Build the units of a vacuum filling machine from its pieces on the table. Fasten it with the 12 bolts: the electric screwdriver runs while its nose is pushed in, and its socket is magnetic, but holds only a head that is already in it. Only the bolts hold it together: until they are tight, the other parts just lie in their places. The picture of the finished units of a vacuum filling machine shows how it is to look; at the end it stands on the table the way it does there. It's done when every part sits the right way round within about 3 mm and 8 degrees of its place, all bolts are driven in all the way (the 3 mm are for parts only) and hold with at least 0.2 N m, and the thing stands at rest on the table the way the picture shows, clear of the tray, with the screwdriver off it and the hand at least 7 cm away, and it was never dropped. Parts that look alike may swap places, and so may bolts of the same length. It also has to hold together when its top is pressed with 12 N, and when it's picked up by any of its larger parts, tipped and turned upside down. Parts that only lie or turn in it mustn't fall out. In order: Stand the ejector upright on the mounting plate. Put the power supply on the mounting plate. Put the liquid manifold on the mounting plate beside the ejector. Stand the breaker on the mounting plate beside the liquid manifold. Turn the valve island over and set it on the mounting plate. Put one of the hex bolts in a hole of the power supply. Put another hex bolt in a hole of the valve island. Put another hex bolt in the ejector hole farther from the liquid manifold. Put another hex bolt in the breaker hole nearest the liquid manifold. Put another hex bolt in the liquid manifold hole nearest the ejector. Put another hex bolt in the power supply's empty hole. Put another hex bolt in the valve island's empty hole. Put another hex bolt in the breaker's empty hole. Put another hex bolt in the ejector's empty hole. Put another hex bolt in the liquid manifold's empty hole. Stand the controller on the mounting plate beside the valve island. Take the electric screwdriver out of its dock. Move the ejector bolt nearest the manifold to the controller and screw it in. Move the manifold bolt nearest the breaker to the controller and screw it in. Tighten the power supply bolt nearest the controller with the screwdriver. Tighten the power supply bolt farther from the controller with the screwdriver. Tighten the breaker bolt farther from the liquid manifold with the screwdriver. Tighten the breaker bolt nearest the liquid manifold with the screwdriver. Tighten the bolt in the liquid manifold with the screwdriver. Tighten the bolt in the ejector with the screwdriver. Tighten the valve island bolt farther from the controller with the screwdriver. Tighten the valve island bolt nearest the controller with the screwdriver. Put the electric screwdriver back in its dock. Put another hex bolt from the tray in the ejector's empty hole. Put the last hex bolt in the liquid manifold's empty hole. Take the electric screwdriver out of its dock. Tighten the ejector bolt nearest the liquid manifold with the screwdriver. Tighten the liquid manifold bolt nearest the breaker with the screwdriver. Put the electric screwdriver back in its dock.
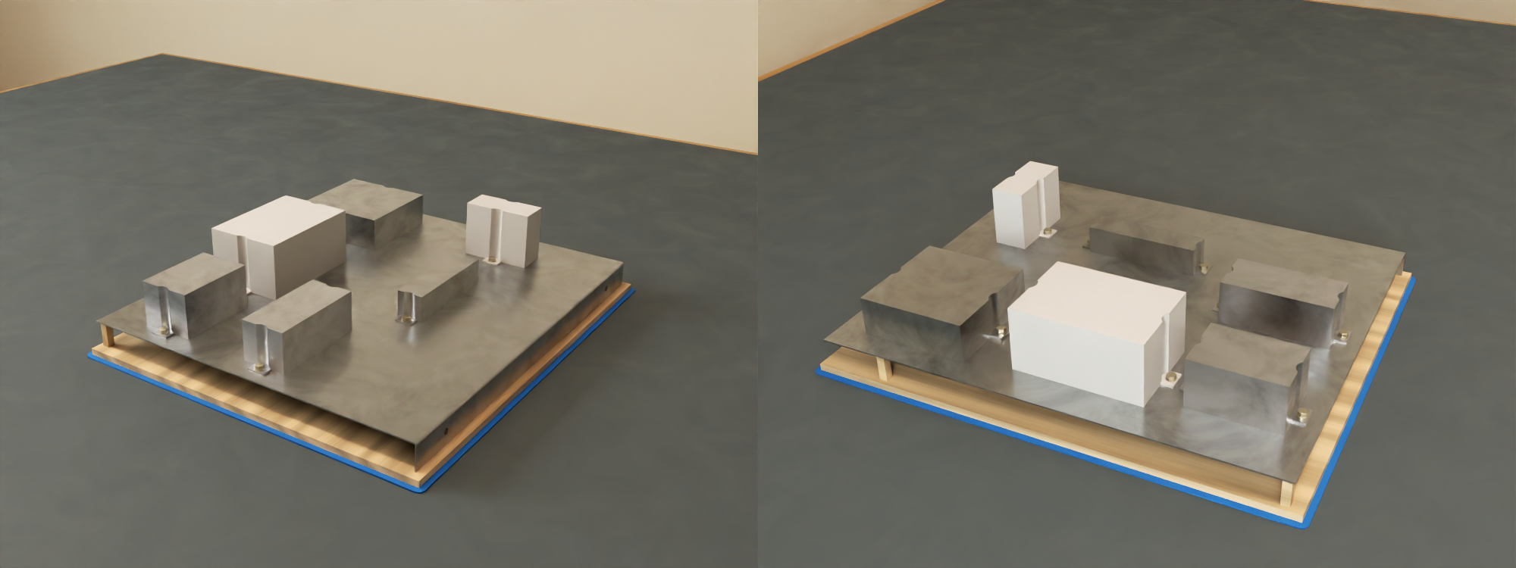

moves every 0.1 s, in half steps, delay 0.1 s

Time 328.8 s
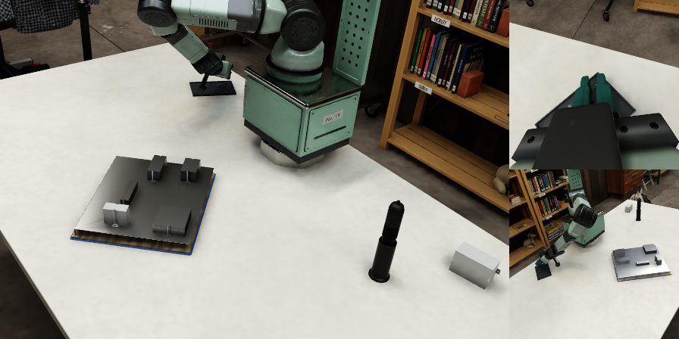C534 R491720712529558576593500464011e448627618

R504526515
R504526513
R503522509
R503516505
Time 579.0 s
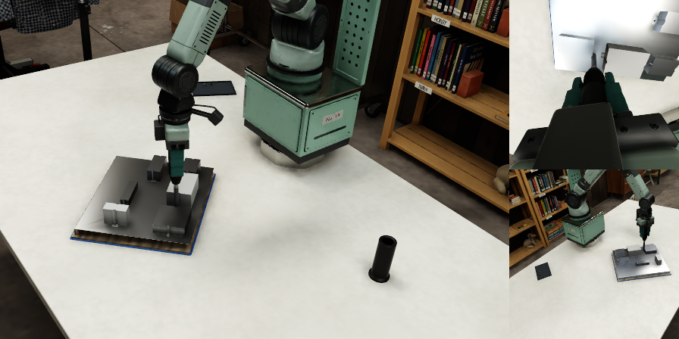C534 R468692526501600500475501597033e502571566

R498500498498464502500
R501502496498464502500
R503502496498462502500
R503500496498462502500
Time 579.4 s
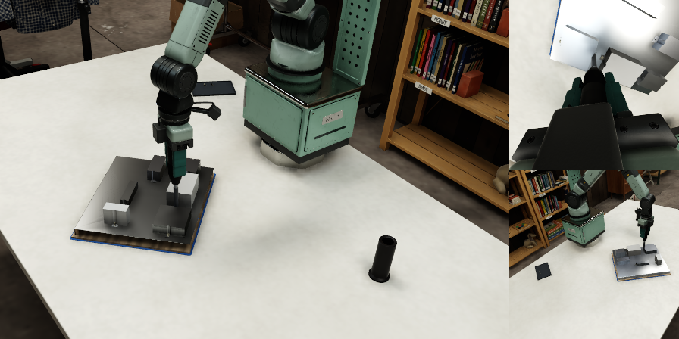C534 R468692525501600500449500586033e501571567

R502500498496464499500
R502500498498466500500
R502502500498478500500
R500500500
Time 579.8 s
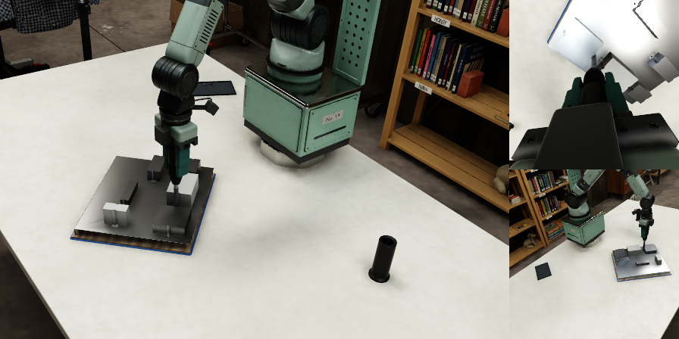C534 R468692525500600501428499570033e499571569

hold
R498502500498500500500
hold
hold
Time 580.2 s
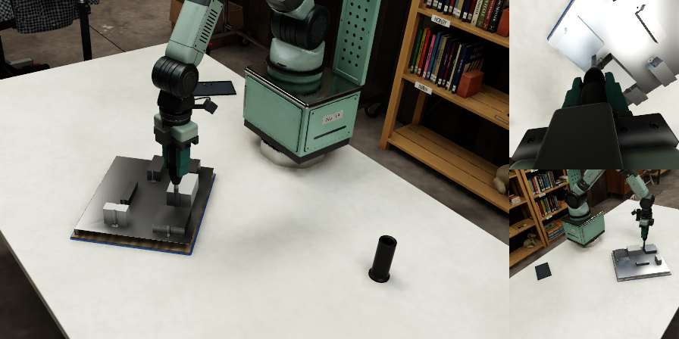C534 R468692526501600500427501568033e498571569

R500502498
hold
hold
hold
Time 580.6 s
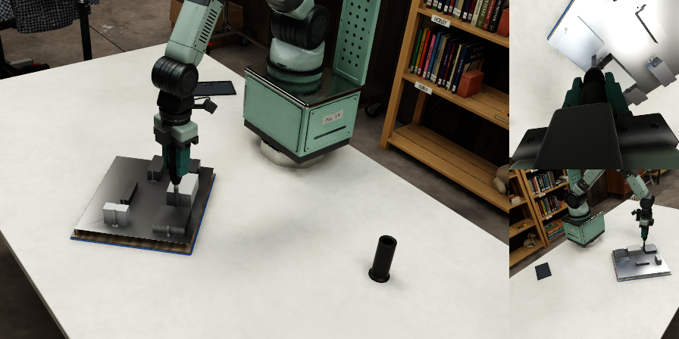C534 R468692526501600500427500568033e499571569

hold
hold
hold
R500500500498496500500
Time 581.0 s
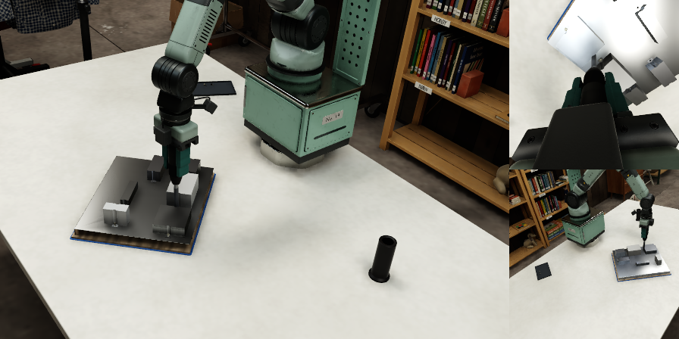C534 R468692526501600500427500568033e499571569

R500502502498482500500
R500500502498470500500
R498500502498464502500
R496500499500462502500
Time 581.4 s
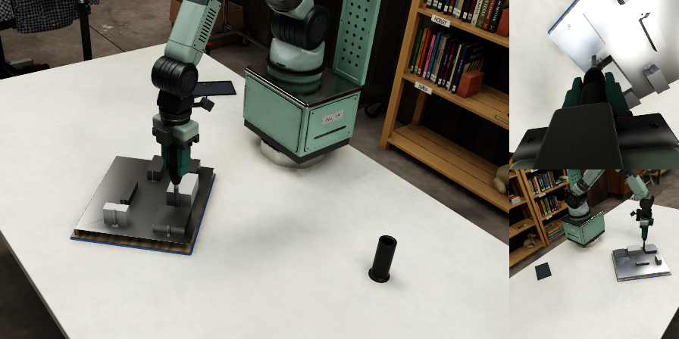C534 R468692526501600499415501553033e497571571

R498500498500464500500
R499500496500464500500
R501502496498462502500
R503502494498464502500
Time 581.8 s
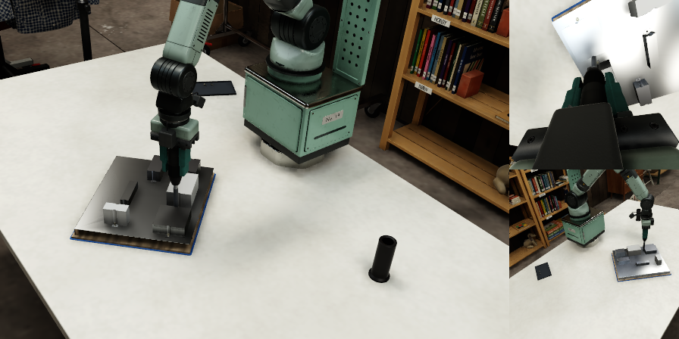C534 R468692526501600501404501527033e494572572

R503502496498464502500
R505502497496464499500
R504502501496464499500
R504502501496462499500
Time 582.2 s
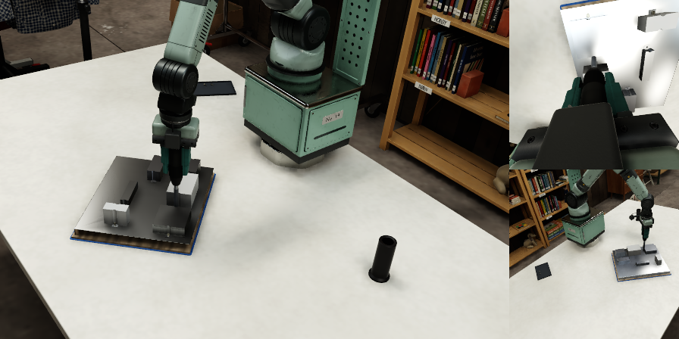C534 R468692526499600501400499500033e493572573

R502502502496464497500
R500502502498464498500
R500502502498464498500
R500502500498468498500
